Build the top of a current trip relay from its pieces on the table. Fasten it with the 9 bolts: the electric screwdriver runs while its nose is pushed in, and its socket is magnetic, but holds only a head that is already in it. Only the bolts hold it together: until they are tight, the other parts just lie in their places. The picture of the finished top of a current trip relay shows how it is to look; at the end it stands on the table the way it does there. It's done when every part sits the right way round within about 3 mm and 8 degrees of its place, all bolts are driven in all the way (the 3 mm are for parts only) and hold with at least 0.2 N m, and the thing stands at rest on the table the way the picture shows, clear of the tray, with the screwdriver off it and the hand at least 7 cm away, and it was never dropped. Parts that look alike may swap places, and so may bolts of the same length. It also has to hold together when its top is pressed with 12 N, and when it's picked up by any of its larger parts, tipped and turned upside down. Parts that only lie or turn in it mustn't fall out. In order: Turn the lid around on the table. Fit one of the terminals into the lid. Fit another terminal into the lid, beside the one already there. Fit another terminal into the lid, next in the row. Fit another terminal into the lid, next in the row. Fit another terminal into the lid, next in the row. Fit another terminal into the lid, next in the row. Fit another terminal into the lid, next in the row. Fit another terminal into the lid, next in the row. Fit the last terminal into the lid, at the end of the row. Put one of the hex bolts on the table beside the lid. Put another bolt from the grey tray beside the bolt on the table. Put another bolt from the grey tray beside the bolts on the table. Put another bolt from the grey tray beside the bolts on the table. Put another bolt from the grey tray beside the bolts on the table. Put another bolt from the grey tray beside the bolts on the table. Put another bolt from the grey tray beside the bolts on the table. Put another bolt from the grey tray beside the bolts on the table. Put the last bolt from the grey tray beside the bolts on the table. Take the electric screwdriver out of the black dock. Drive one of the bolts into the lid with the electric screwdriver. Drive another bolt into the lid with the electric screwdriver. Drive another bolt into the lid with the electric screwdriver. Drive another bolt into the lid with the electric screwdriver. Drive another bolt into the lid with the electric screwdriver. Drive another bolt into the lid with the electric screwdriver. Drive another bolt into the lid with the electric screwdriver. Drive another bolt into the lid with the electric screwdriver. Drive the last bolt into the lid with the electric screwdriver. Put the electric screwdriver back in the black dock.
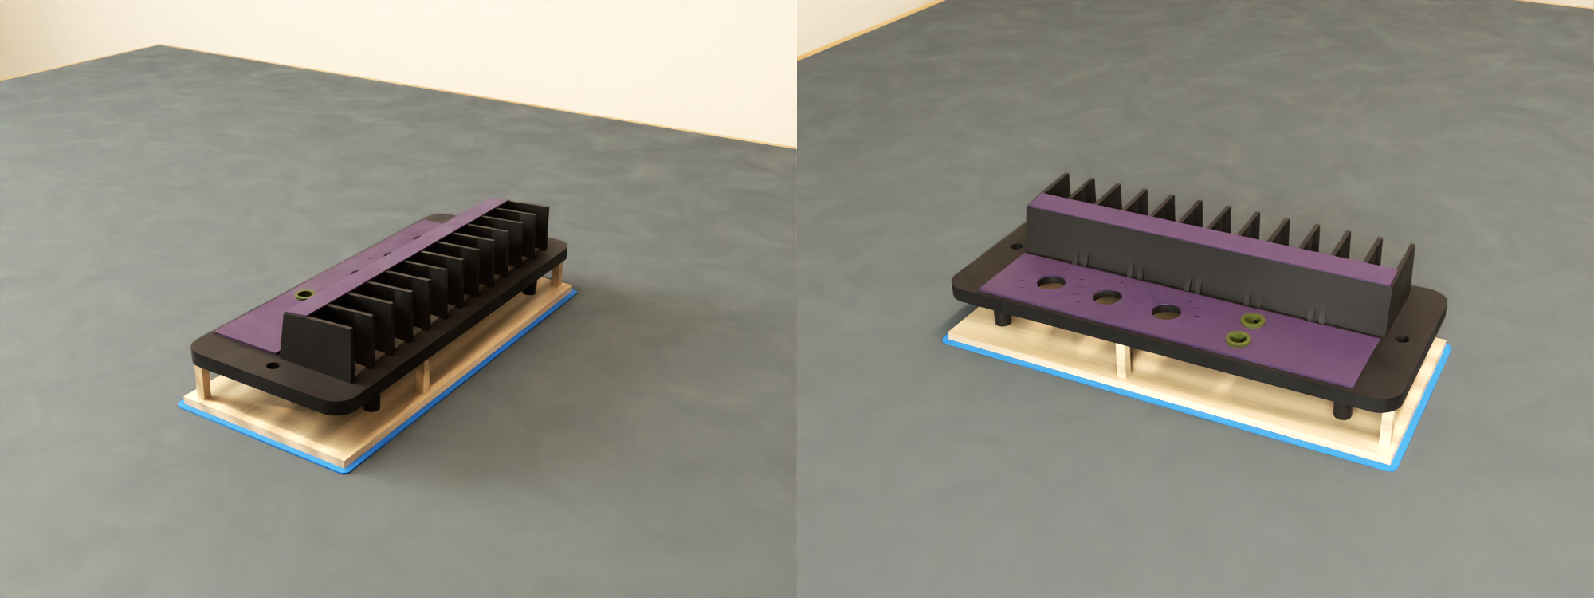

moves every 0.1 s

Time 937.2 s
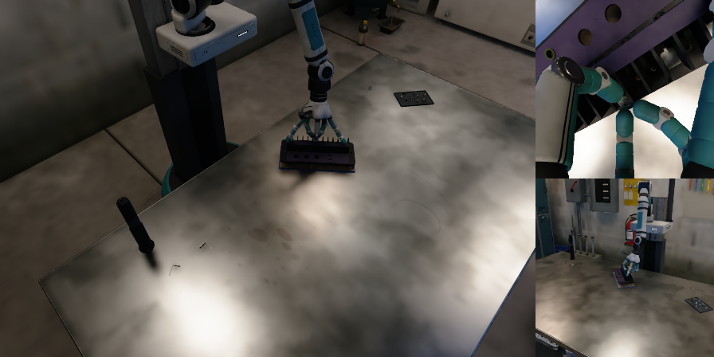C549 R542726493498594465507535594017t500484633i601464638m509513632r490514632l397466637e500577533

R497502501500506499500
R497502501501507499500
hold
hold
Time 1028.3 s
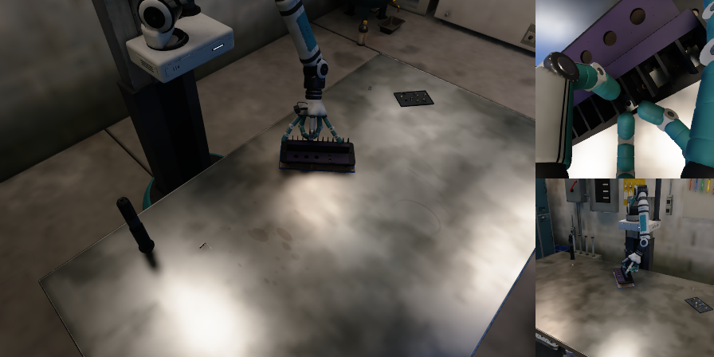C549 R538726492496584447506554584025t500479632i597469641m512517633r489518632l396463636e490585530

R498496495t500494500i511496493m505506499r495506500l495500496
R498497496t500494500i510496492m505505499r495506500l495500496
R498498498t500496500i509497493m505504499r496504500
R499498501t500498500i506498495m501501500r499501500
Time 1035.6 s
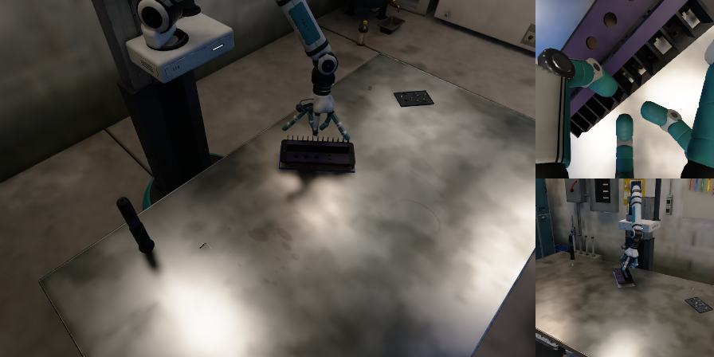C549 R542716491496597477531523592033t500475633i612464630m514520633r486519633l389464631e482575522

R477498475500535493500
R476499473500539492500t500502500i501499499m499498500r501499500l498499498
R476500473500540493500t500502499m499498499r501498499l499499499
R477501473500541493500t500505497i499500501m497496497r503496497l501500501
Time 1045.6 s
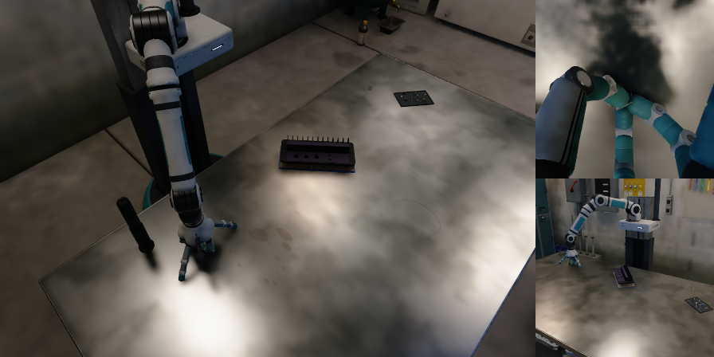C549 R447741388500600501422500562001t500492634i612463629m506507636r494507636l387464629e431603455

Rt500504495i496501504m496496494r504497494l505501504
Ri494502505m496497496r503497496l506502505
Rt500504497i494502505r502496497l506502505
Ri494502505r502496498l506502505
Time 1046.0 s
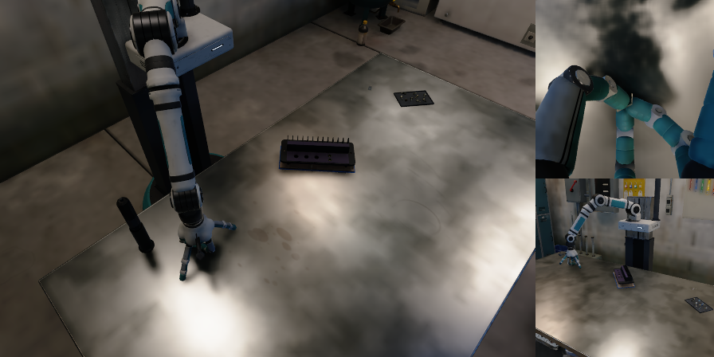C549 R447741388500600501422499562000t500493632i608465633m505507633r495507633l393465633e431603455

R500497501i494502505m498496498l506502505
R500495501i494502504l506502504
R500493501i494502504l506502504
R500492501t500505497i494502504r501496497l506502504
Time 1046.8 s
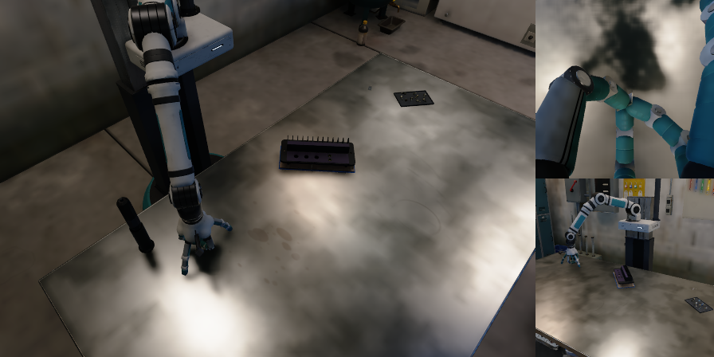C549 R448737388500600500422500562000t500493632i595469642m505507633r495507634l406469642e431600456

Rr501496498
Rt500505496r500496498
hold
hold
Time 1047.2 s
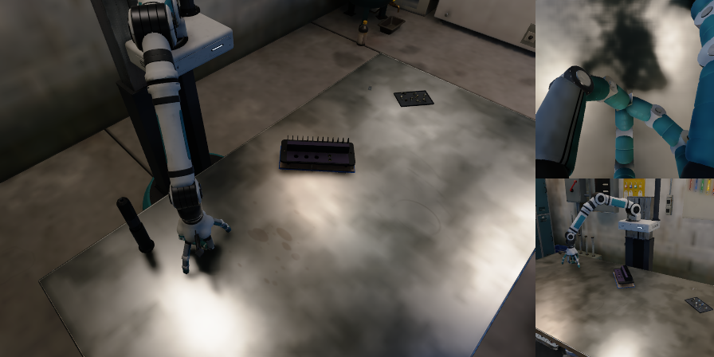C549 R448737388500600501422499562000t500493632i589471645m505507633r494507634l411471645e431600456

hold
R502497503500497500500i501500500r501497498l499500500
R505495505500492500500t500504496i503499499m500496497r501498498l497499499
R511491510500484499500t500504497i505499498m500496498l495499498
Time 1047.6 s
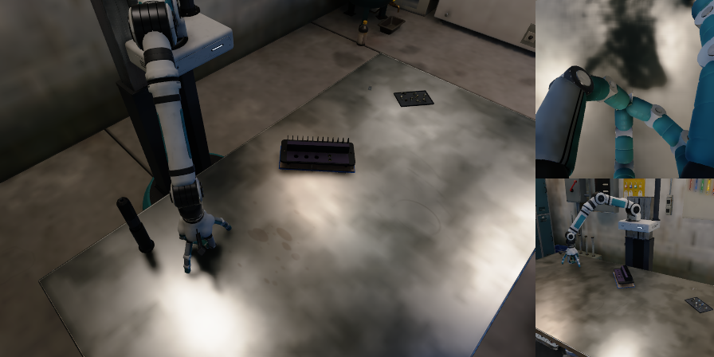C549 R449736389500600501419499558000t500493632i590470644m505507633r494507634l410471645e432599457

R516486517500475499500i506499497m500497498l495498497
R519481522501467499500t500503497i506498497l495498497
R521478525501462499500i505498497l495498497
R522479527501460499500i504498498l496499498
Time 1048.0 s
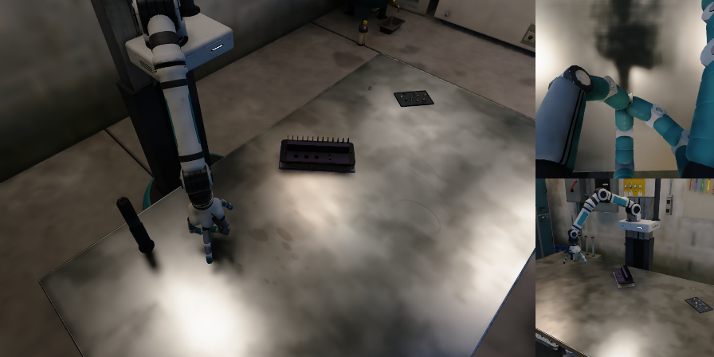C549 R456729397501600502401501517001t500493632i596469641m506507633r494507634l404469642e435590461

R524481528500460499500t500503498i503499498l496499498
R525486529501460499500i503499498
R526490530501460499500l498499499
R527494530501460498500l499500499
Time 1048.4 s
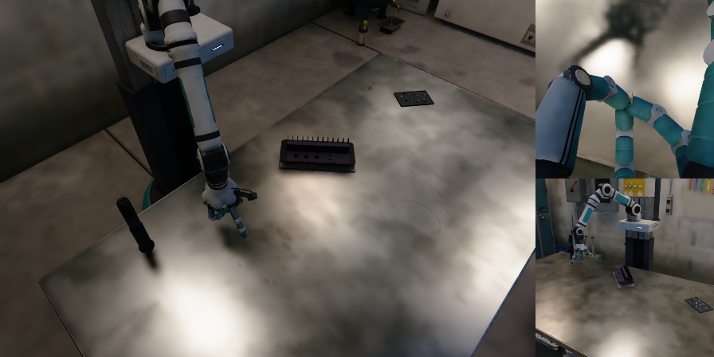C549 R467723410501600503409502458001t500493632i600467639m506506633r494507634l400467639e441582468

R528496529501459498500i501500499l499500499
R527498530501459498500
R526498531500460498500
R525499531500460498500i501500500
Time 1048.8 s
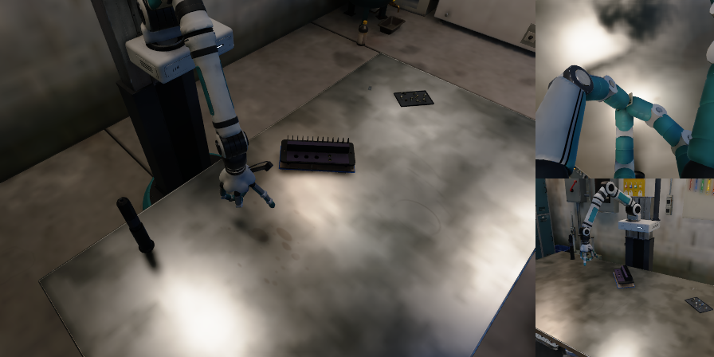C549 R477722421501600504443504418001t500493632i600467638m506506633r494507634l399467639e447578474

R526499531500460498500
R526500530501460498500
R527501530501459498500
R527502530501459498500
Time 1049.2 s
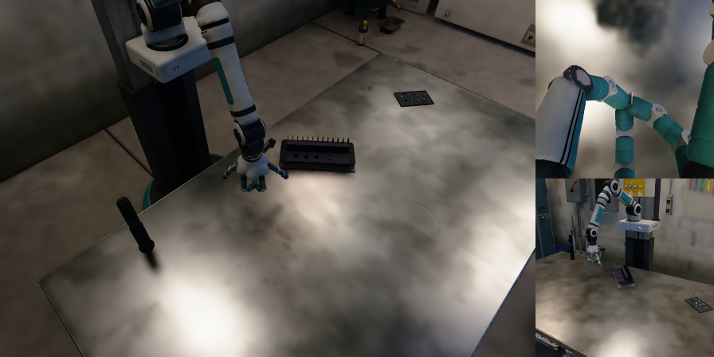C549 R490722436501600505506505400001t500493632i601467638m506506633r494507634l399467638e454576479

R528500529500460497500
R527499529500460497500
R527501530501460497500
R526501531501460498500
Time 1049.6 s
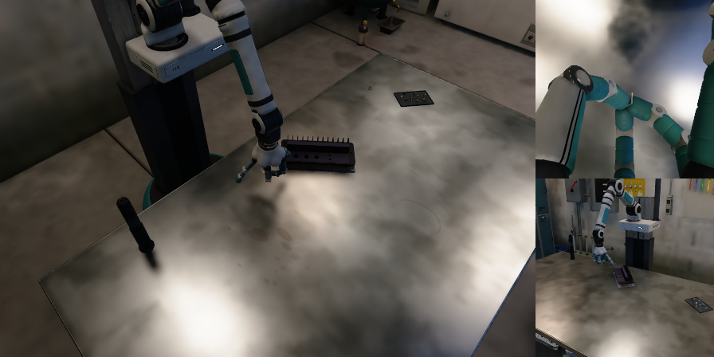C549 R500723447501600506556504417001t500493632i601467639m506506633r494507634l399467638e461576486

R526500532500459498500
R526498533500459497500
R527497532501460497500
R525497528501463497500
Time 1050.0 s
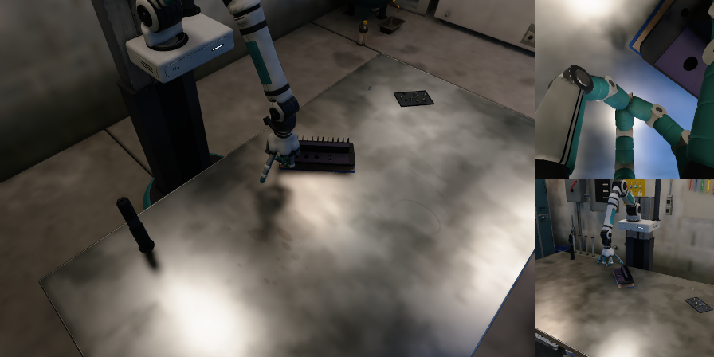C549 R511723461500600507593502463001t500493632i601467639m506506633r494507634l399467638e468575493

R523498524501466497500
R518499519501473497500
R512499512501481498500
R505499506500489499500
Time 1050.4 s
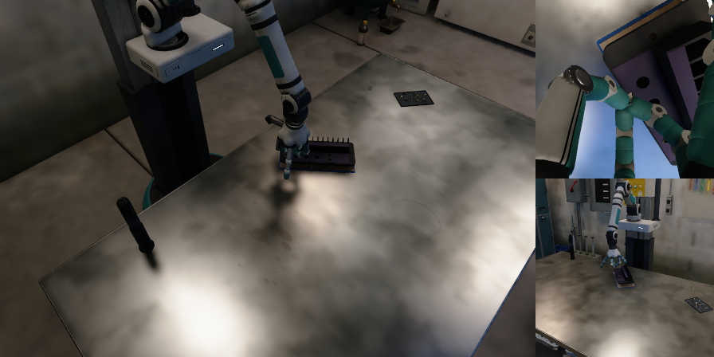C549 R521723471500600509599499510001t500493632i601467639m506506633r494507634l399467638e472576498

R501499502
Rr501498499
hold
hold
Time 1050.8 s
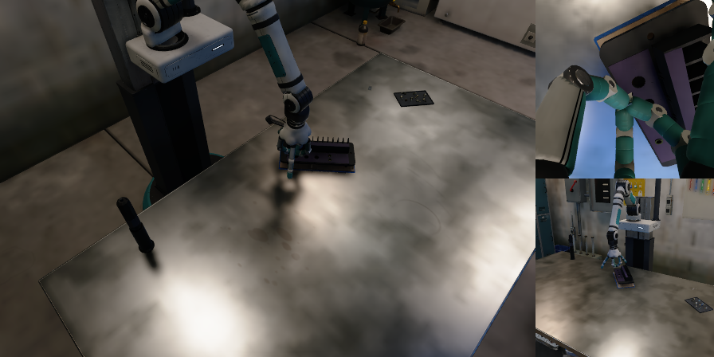C549 R522723471500600508599499514001t500493632i601467639m506506633r494507634l399467638e473576498

hold
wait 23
Rm500498499
hold
hold
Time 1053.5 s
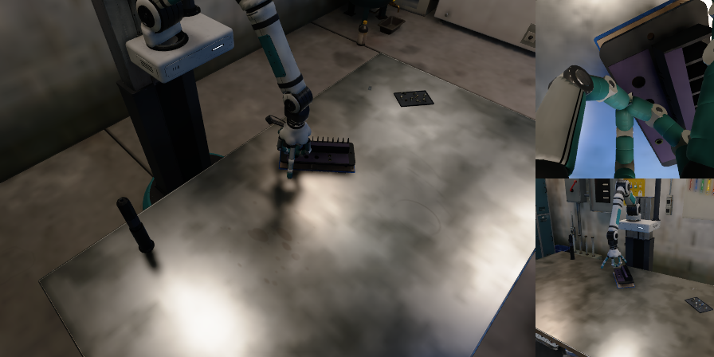C549 R521723471500600508599499514001t500493632i601467639m506507633r495507634l399467638e473576498

Rr500498499
hold
hold
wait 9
R499501500
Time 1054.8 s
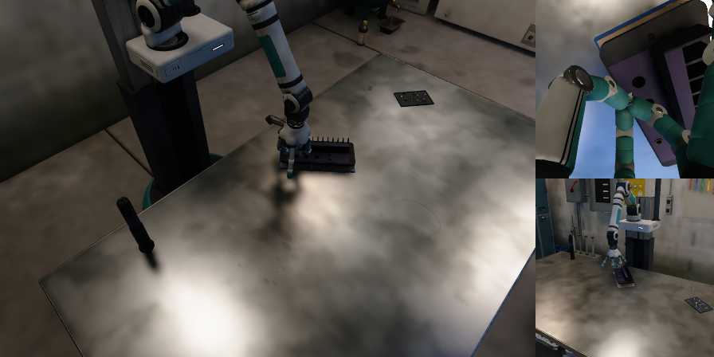C549 R521723471500600508599499514001t500493632i601467639m506507633r494507634l399467638e473576498

R499506500501502500500
R499512499501503500500
R500517499501504500500
R500518500500504500500
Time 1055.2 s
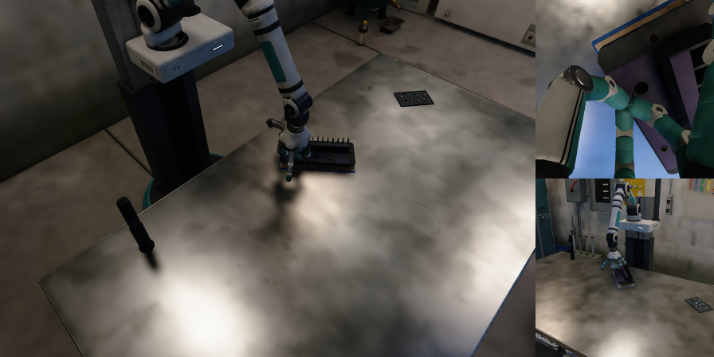C549 R522728471500600510599499510001t500493632i601467639m506507633r494507634l399467638e475580497

R500513500
R499507501
R500502500m499497498
R499501500
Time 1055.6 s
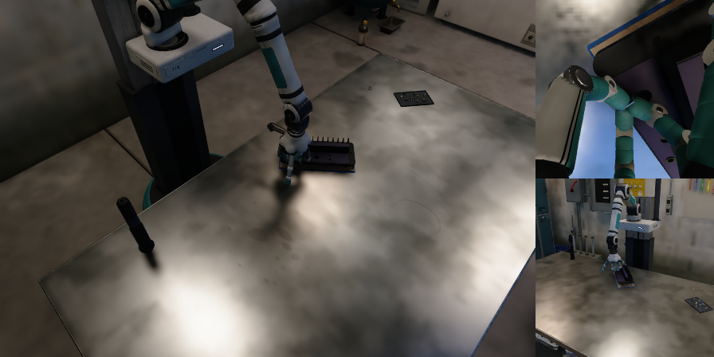C549 R522731471500600509600499508001t500493632i601467639m506506633r494507633l399467638e476583496

hold
hold
hold
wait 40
R498500499501500500500
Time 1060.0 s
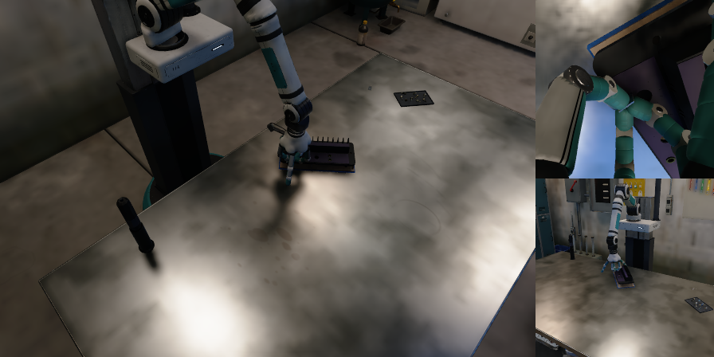C549 R522731471500600509600499508000t500493632i601467639m506506633r495507633l399467638e476583496

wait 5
Rm499498499
hold
Rt500502499m499499500r500499500
Rt500501500m500499500r500499500
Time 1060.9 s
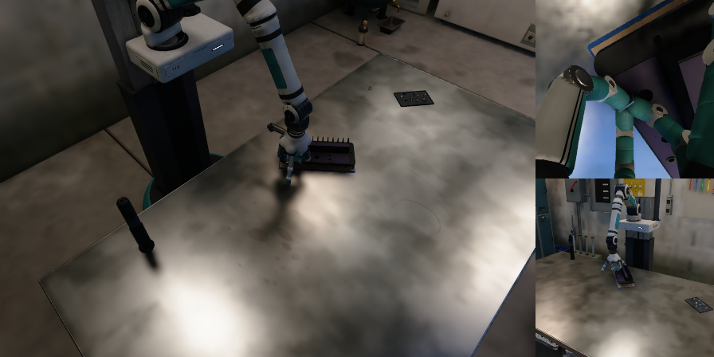C549 R522731471500600510600499508000t500493632i601467639m506506633r495507633l399467638e476583495

Rt500499500m500501500r500501500
Rm501501500r499501500
Rt500499499
R498500500t500499499m501502500r498502500
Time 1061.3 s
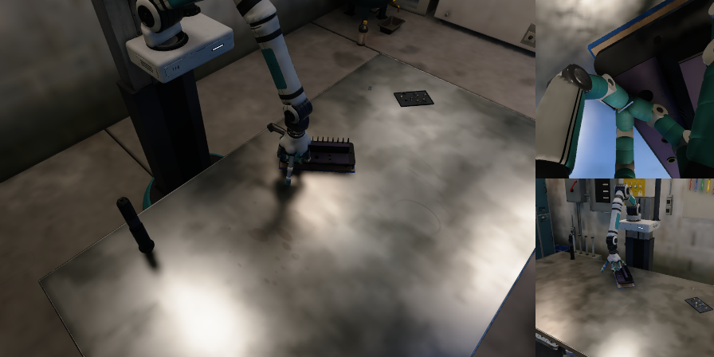C549 R522732471500599510600499508002t500491633i601467639m506507632r495507633l399467638e476583495

Rt500496499m502503500r497504500
Rr496504501
Rr496504501
hold
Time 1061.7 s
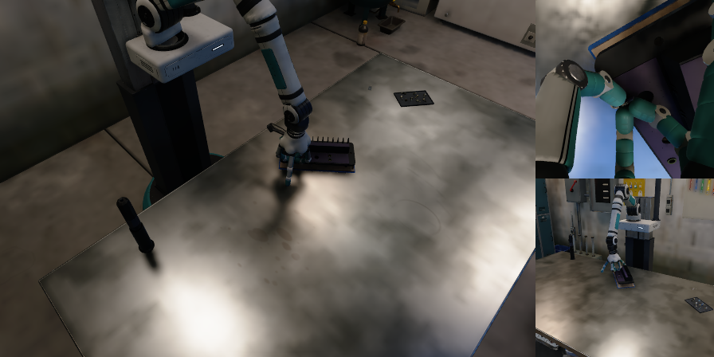C549 R522732471500599510600499508009t500487632i601467639m508509632r492510632l399467638e476583495

Rt500497500i504499497m502503500r496506501l496499497
Rt500495501i507497494m503504501r496507501l492497494
Ri509497493m502504501l491497493
Ri508497494m501503500l492497494
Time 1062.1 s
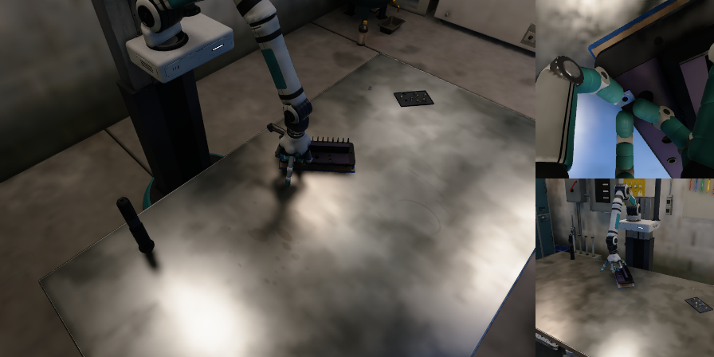C549 R522732471500599510600499508019t500483633i607465634m510513633r489516633l393465634e476583495

Rt500498500m501503500r498503500l495498496
Rt500494500i503499498m503505500r497505500l497499497
Rt500494500m503504500r497504500
Rr497503500
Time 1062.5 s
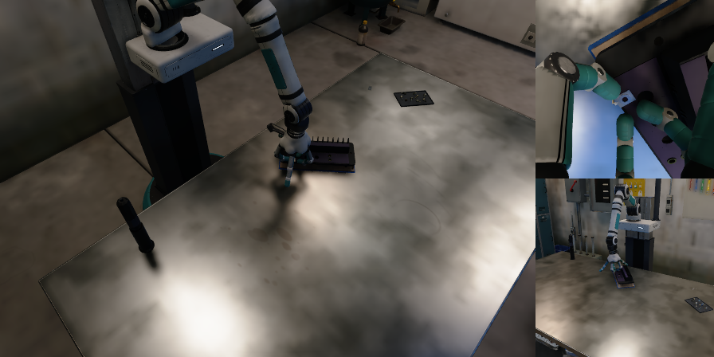C549 R522732471500599510600499508028t500478632i611464630m512517633r486520632l389464631e476583495

Rt500496500m502502500
Rt500495500m502503500r497503500l498499498
Rr499501500l498499498
Rt500497500r501500500
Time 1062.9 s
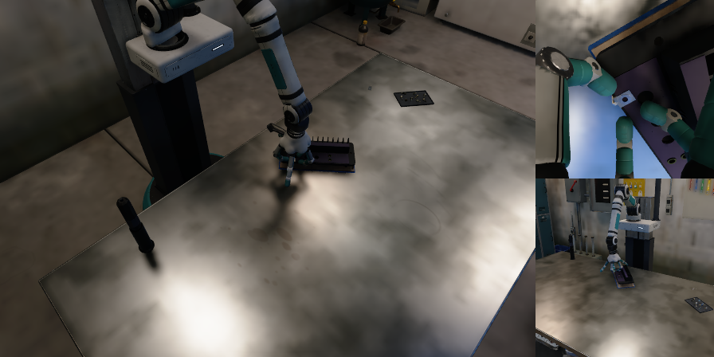C549 R522732471500599510600499508035t500474632i612463629m514519633r484522632l392465633e476583495

Rl496499496
R499497500t500501500r501499500
R499494500t500502500l497499498
R499488500
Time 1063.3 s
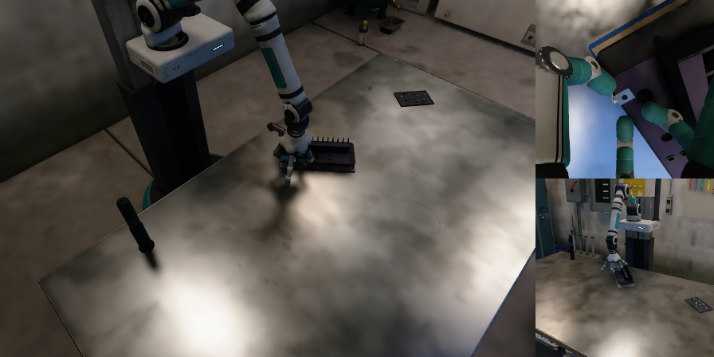C549 R522731471500599510600499508036t500473632i612463629m515520633r485521632l391465633e476583496

R499484500500498500500l496499496
R498481499500493499500
R498483499500481498500
R498488499501465496500
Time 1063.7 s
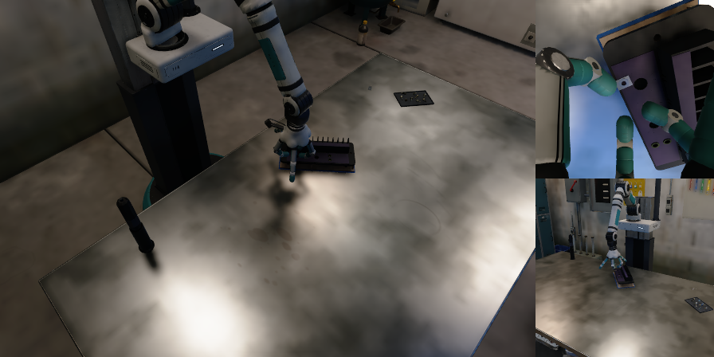C549 R522723471500599510596497528035t500474632i612463629m515520633r485521632l388464629e473578497

R498494500501454495500
R499497500501450494500
R500498500501452495500
R500499500501460496500
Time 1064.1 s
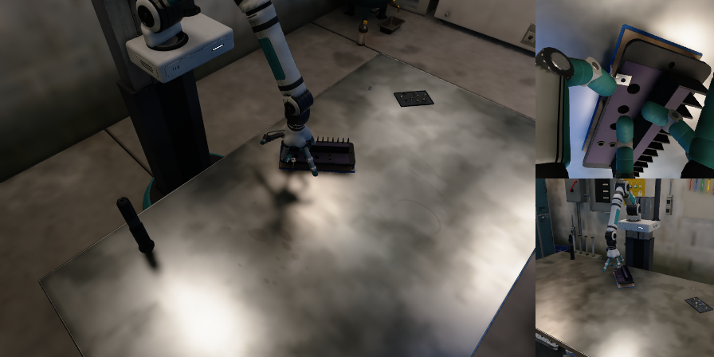C549 R522723471500599512555490583035t500474632i612463629m515520633r485521632l387464629e473577497

R499499500501467496500
R498499500501470496500
R498500500500472497500
R499503499500475497500
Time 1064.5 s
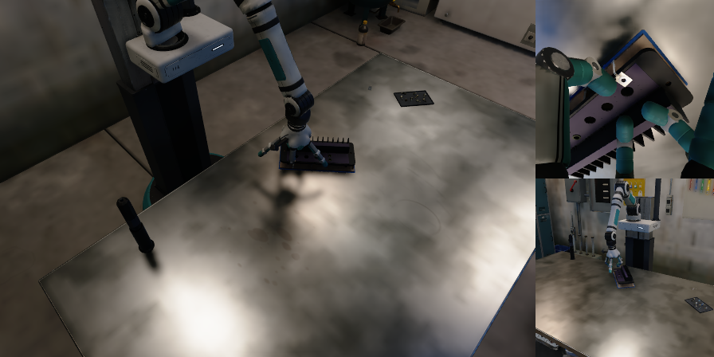C549 R522723471499599513514487598035t500474632i612463629m515520633r485521632l387464629e473578496

R499506499500480498500
R499506499500490499500
R499505500500497499500
hold
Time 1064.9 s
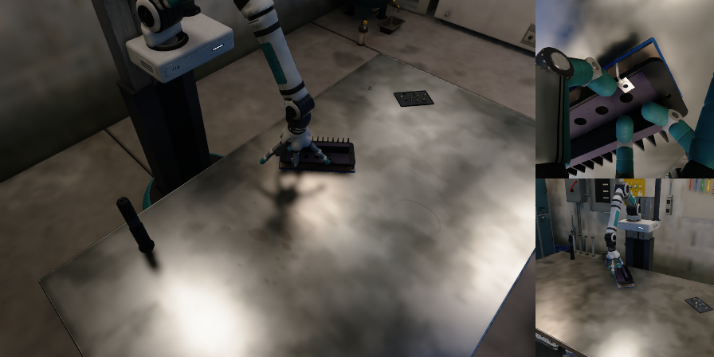C549 R522726470499599513500487599035t500474632i612463629m515520633r485521632l387464629e474580496

hold
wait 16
Rm500499500
R499501500
R499504500t500502499i499500501m498498498r501498499l501500501
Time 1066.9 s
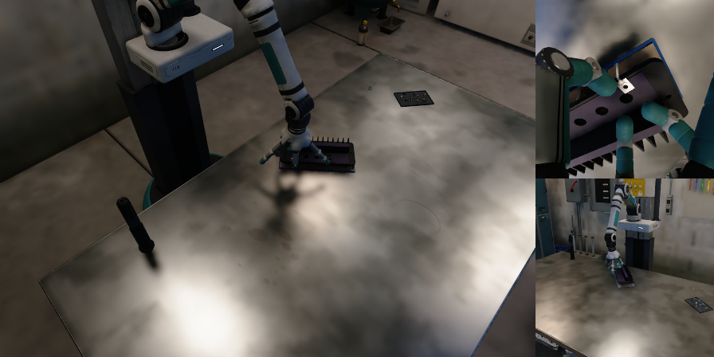C549 R522726470499599513501487599035t500474632i612463629m515520633r485521632l387464629e474580496

R498508500t500505497i495502505m497496497r503496497l504501504
R497511501t500508496i494502505m495494496r505494496l506502505
R497511500i494502505r504495497l506502505
R498509500t500505498i494502505m497496498r503496498l506502505
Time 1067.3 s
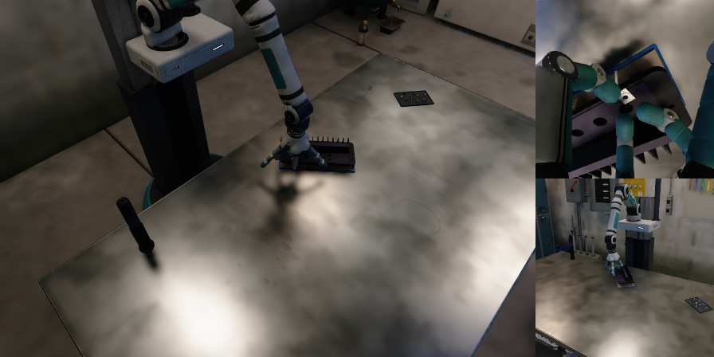C549 R521730470499599513501487599022t500481629i607465634m511515629r489516629l393465634e475583494

R498506500t500496504i499500501m503504503r498503503l501500500
R499504500i507498494r497503504l493498494
R499502499
Rl494498495
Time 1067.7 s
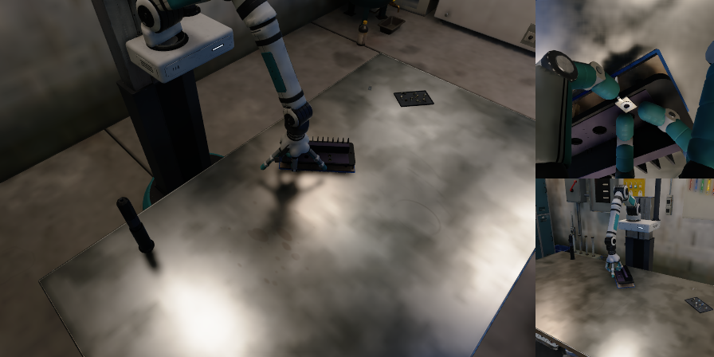C549 R521732470499599513501487599028t500478632i610464632m513518632r488518631l389464631e476585494

hold
Rt500503500m499499501r500499501
Rt500505500m498497501r502497501
Rt500505500
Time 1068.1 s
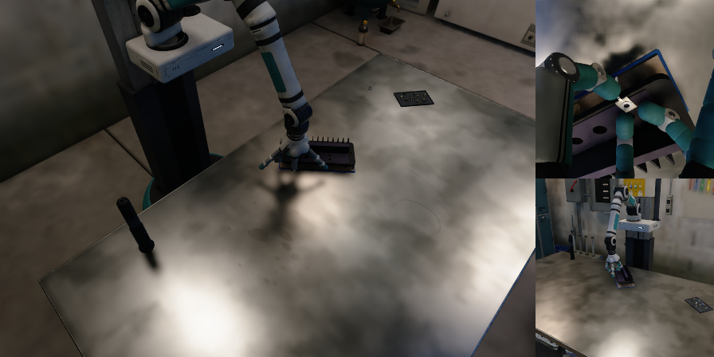C549 R521732470499599513501487599024t500481633i613464629m512517632r488516632l388464630e476585494

Rt500505500m498497501r502497501
Rm498497501r502497501
Rt500500499m500500501r499500501
Rt500502498i499500501m499498499r501499499l501500501
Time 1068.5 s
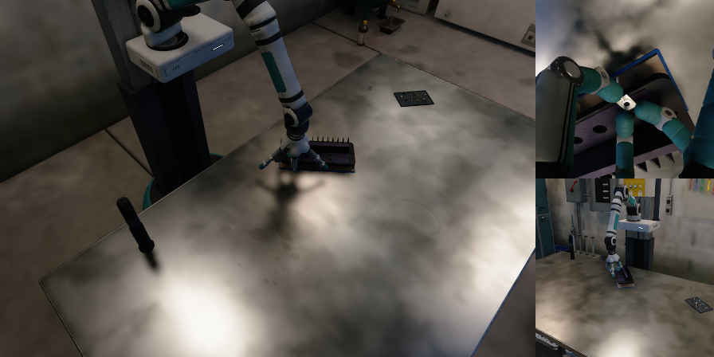C549 R521732470499599513501487599019t500483632i613464629m511515632r490514632l388464630e476585494

Rt500503497i496501504r501498498l504501504
Rm499498499r501498499l506502505
hold
Ri498501502l503501502
Rl503501503
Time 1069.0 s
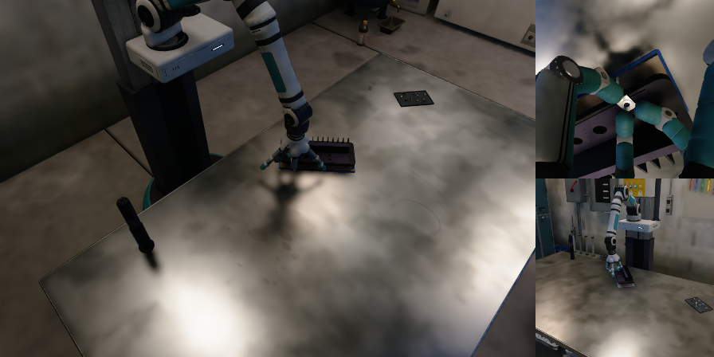C549 R521732470499599513501487599018t500484632i609465633m510515632r490514631l394465635e476585494

R499500500501499500500i499500501l503501502
R499500500503499500500i499500501
R499501500505500500500l499500499
R498501501506500500500t500503499
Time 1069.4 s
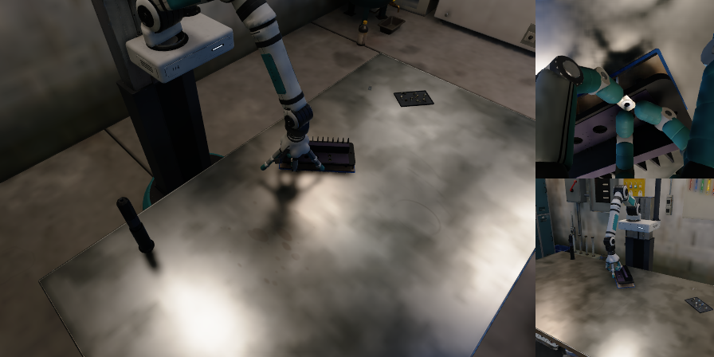C549 R521732470499599517500483599018t500484632i608465634m511515632r490514631l399467639e476586493

R498501501506500500500
hold
hold
R498500501
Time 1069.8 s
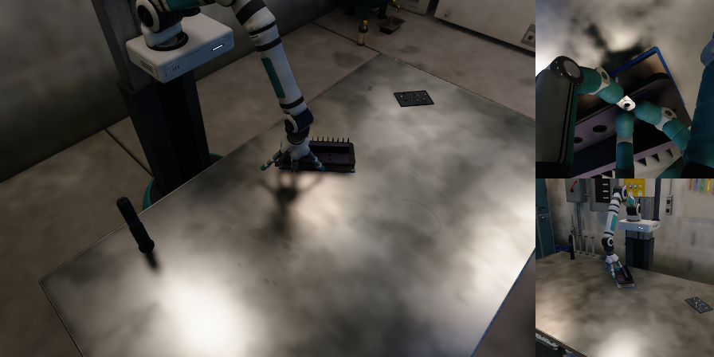C549 R521732470499597522500478598018t500484632i607465634m511515632r490514632l396466637e475587491

R498499501t500503498
hold
R499498500
R499498500
Rm498498499r502498499
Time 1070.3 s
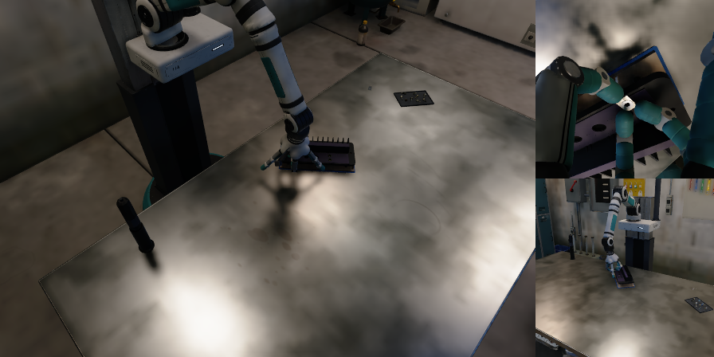C549 R521732471498597522500478597018t500484632i607465634m511515632r490514632l396466637e475587491

hold
hold
Rt500503498
Rm498497498
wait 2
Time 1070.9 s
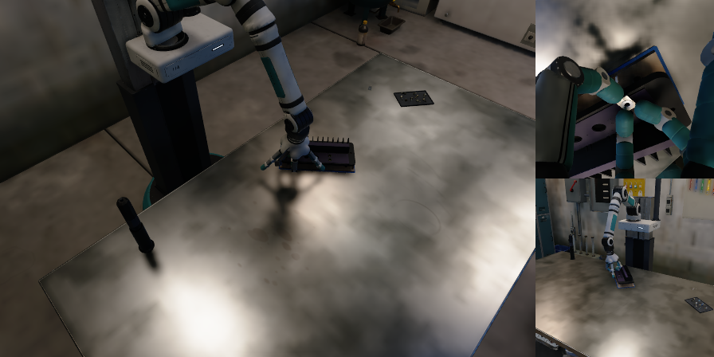C549 R521732471499597522500478597018t500484632i607465634m510515632r490514632l396466637e475587491

hold
hold
hold
hold
hold
Rr503498498
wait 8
Rm497498498
hold
hold
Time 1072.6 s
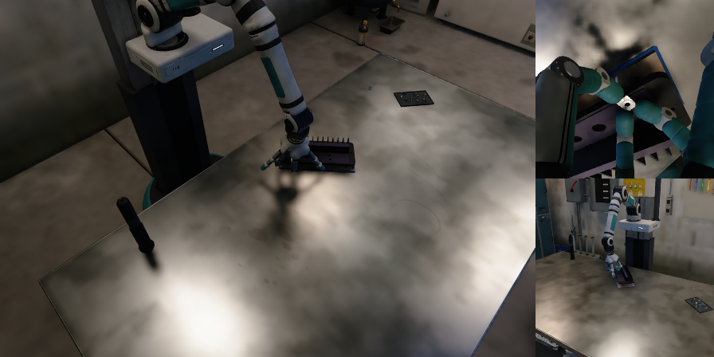C549 R521732471499597522500478597018t500484632i607465634m511515632r490514632l396466637e475587491

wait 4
Rt500503499
hold
hold
Rt500503498m497497498
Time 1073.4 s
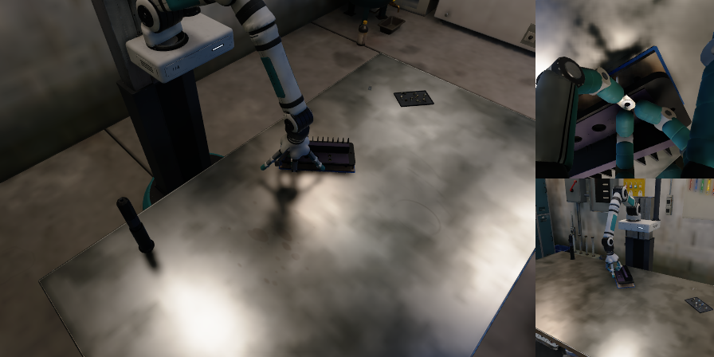C549 R521732471499597522500478597018t500484633i607465634m511515632r490514632l396466637e475587491

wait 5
Rr503498498
hold
hold
hold
R499498500
